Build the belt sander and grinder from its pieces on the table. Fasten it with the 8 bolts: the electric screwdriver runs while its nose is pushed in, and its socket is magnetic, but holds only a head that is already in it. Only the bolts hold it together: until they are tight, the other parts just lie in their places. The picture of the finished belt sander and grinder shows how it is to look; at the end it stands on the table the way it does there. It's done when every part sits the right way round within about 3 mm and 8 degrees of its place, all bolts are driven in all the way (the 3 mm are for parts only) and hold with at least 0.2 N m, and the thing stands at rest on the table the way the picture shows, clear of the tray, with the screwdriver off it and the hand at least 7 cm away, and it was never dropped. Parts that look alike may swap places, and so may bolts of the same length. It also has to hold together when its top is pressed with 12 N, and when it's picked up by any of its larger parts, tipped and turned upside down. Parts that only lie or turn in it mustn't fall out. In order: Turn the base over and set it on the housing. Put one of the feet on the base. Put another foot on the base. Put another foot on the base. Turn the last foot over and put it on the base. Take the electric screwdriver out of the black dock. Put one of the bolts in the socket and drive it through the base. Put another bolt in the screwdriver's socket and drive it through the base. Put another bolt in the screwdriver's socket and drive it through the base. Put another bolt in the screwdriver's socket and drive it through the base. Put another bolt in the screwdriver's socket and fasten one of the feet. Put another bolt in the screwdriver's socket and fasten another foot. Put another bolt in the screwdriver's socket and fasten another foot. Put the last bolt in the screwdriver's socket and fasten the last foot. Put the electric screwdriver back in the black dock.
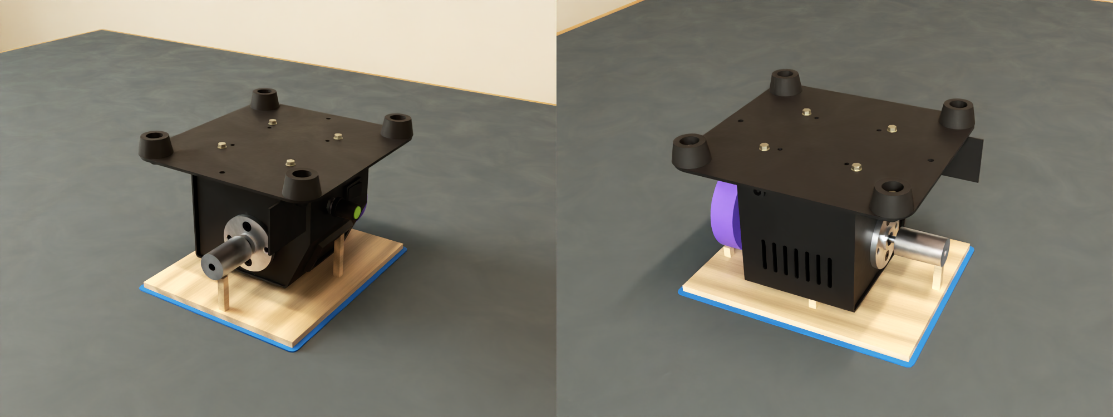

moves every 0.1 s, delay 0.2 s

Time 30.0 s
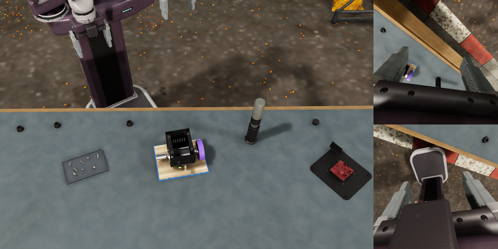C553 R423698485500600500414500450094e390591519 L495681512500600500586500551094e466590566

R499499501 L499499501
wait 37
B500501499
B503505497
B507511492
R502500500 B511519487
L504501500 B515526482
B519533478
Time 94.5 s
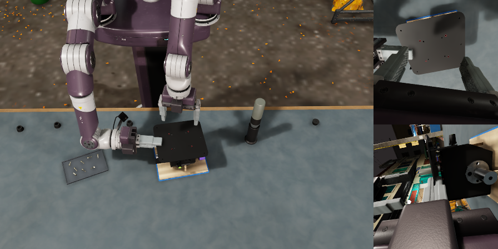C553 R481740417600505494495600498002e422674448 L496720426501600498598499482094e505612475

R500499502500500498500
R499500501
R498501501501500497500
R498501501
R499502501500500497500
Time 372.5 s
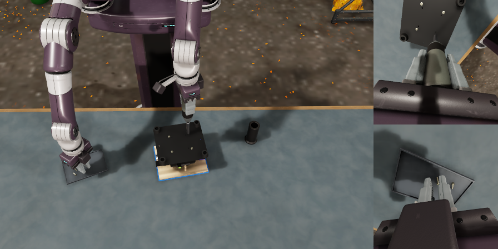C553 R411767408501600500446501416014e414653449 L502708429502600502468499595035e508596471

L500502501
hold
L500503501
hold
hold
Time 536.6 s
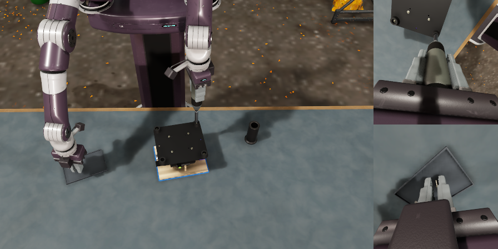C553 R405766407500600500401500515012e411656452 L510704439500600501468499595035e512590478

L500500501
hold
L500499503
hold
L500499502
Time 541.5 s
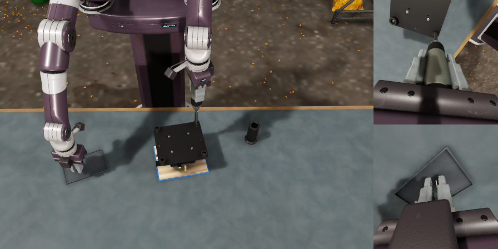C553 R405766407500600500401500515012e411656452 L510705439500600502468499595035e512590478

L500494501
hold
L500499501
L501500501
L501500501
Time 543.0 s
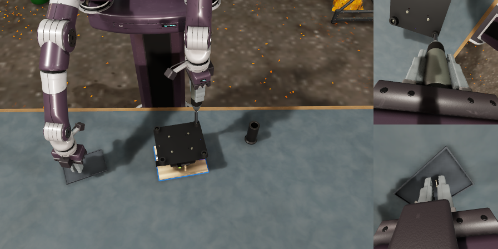C553 R405766407500600500401500515012e411656452 L510705439501600502468499595035e512590478

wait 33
L501497501
L501497500
hold
L500497500
L500495501
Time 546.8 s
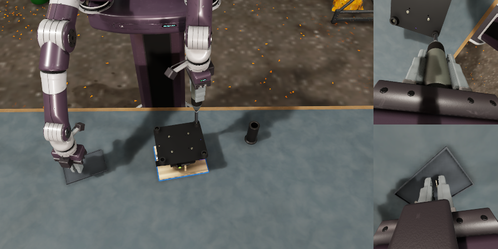C553 R405766407500600500401500515012e411656452 L510705439500600501468499595035e512590478

L500495501
L500498501
hold
L500500501
hold
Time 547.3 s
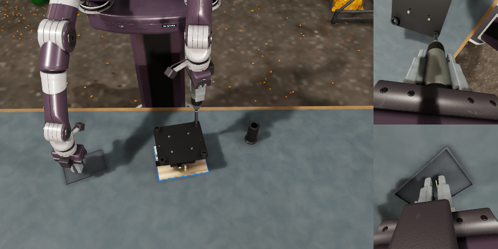C553 R405766407500600500401500515012e411656452 L510704439500600502468499595035e512590478

L500498503
L500498503
L500500502
L501501501
L501501501
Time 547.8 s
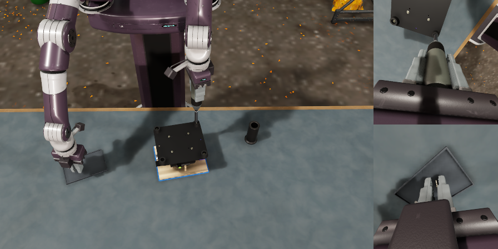C553 R405766407500600500401500515012e411656452 L510704439500600501468499595035e512590478

L500501501
L500503501
L500498501
hold
hold
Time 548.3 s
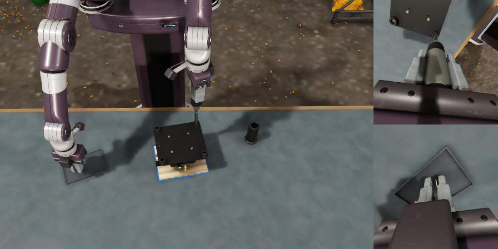C553 R405766407500600500401500515012e411656452 L510705439501600502468499595035e512591477

hold
hold
hold
hold
hold
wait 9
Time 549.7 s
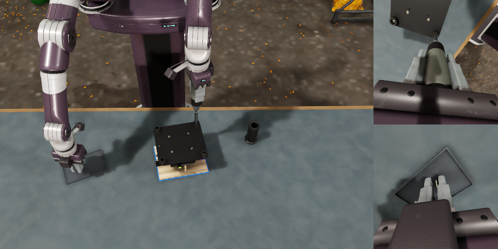C553 R405766407500600500401500515012e411656452 L510705439500600501468499595035e512590478

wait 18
L500497501
L501497501
hold
L501496500
L500494500
L500495501
hold
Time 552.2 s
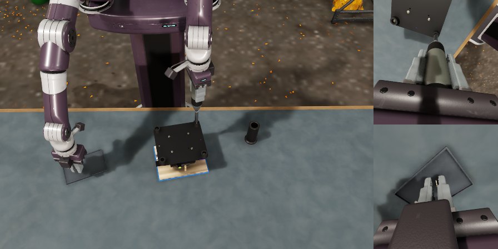C553 R405766407500600500401500515012e411656452 L510704439500600502468499595035e512590478

L500499501
L500500501
L501499502
L501498504
L500499504
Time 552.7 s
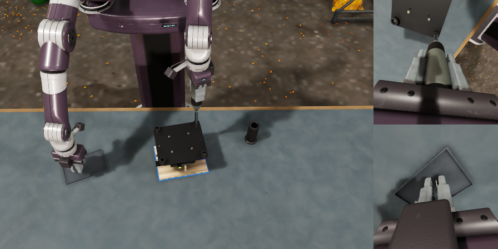C553 R405766407500600500401500515012e411656452 L510704439500600502468499595035e512590478

L500500502
L500501501
L500501501
L500501501
L500502501
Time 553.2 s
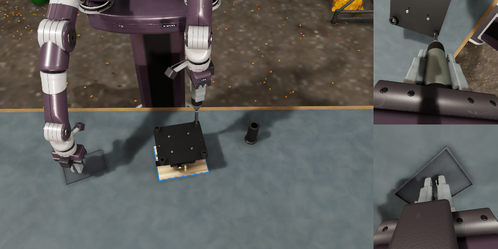C553 R405766407500600500401500515012e411656452 L510705439500600502468499595035e512590478

L500498501
hold
hold
hold
hold
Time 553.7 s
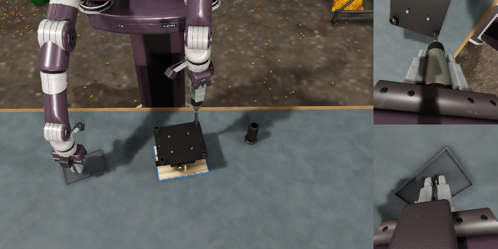C553 R405767407500600500401500515012e411656452 L510705439500600502468499595035e512590478

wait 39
L501497501
hold
L500497500
L500497499
L500495500
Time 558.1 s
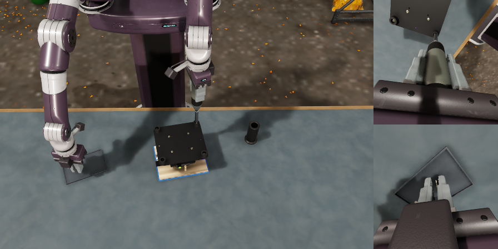C553 R405766407500600500401500515012e411656452 L510705439500600502468499595035e512590478

L500495501
hold
hold
L501499501
L501500501
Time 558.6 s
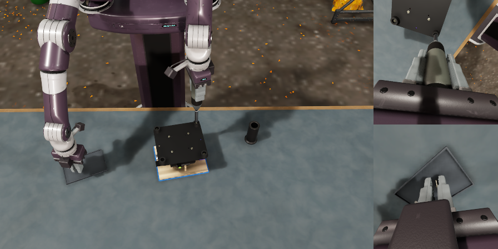C553 R405766407500600500401500515012e411656452 L510704439500600502468499595035e512590478

L500499502
L500499503
L500500503
L500500502
L500500501
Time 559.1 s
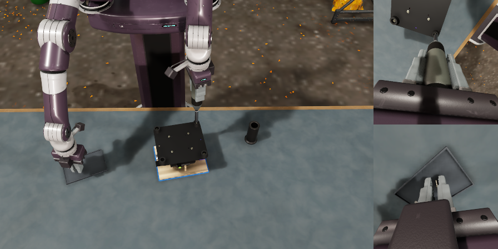C553 R405766407500600500401500515012e411656452 L510704439500600501468499595035e512590478

L500501501
L500502501
L500498501
hold
hold
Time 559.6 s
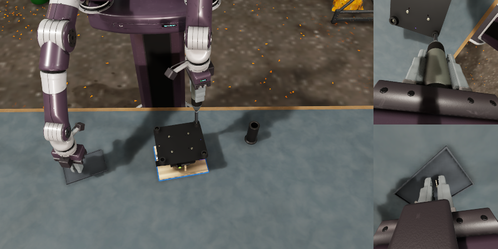C553 R405766407500600500401500515012e411656452 L510705439501600501468499595035e512590478

hold
hold
hold
hold
hold
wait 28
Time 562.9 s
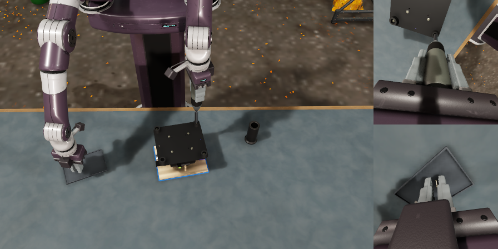C553 R405766407500600500401500515012e411656452 L510705439500600502468499595035e512590478

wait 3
L500497501
L501497500
L501497500
L500495501
L500494501
L500497501
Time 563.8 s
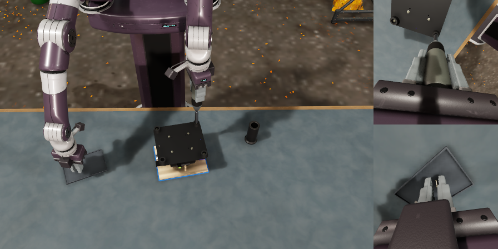C553 R405766407500600500401500515012e411656452 L510705439500600502468499595035e512590478

hold
L500500501
hold
L501499502
L501499503
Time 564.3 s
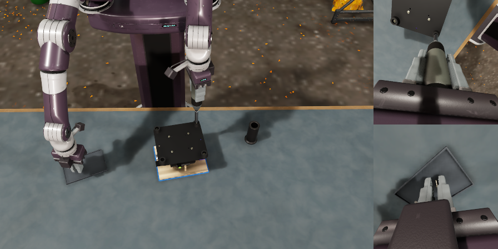C553 R405766407500600500401500515012e411656452 L510704439500600502468499595035e512590478

L500500502
L500500501
L500501501
L500501502
L500498501
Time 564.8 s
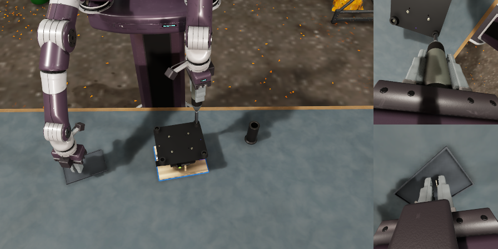C553 R405766407500600500401500515012e411656452 L510705439500600502468499595035e512590478

L500498501
hold
hold
hold
hold
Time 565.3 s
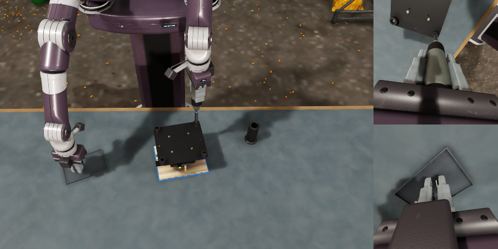C553 R405766407500600500401500515012e411656452 L510705439500600502468499595035e512590478

hold
hold
hold
hold
hold
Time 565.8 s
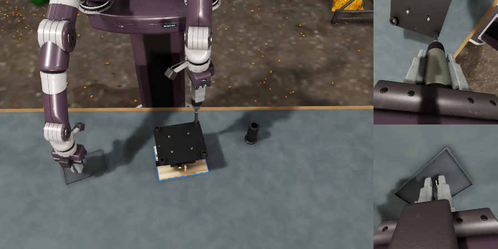C553 R405766407500600500401500515012e411656452 L510705439500600502468499595035e512590478

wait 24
L500497501
hold
L500496500
L501495501
L501494501
hold
L500499501
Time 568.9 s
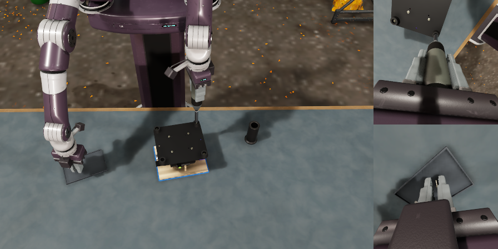C553 R405766407500600500401500515012e411656452 L510704439500600502468499595035e512590478

hold
L499500501
L499499502
L500499503
L500500503
